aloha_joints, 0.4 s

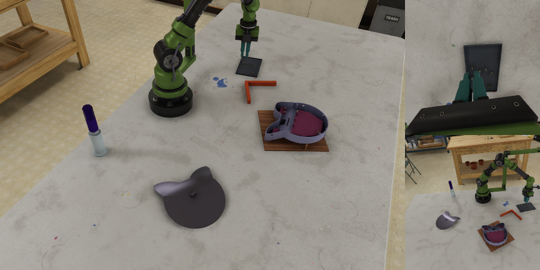R joints -46 32 29 105 -35 56 142, 151 390 60, 0 0 -100, 95 31 0, 10. Camera 542 -841 811, -31 64 -70, 90 44 1
[-0.798, 0.563, 0.510, 1.829, -0.617, 0.983, 2.474, 0.11]

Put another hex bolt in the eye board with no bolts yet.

[-0.772, 0.596, 0.530, 1.809, -0.585, 0.964, 2.446, 0.11]
